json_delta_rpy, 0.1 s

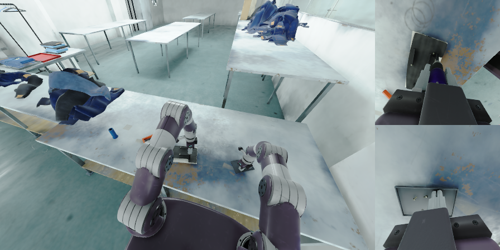R 537 -223 15, 0 0 -100, -67 74 0, 2. L 492 160 153, 0 0 -100, -94 -35 0, 37. Base. Camera 20 24 894, 67 22 -71, 31 -95 0

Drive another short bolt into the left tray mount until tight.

{"right": {"grip": 0.00}, "left": {"position": {"x": -0.1, "y": 0.3, "z": 1.0}, "grip": 0.00}}
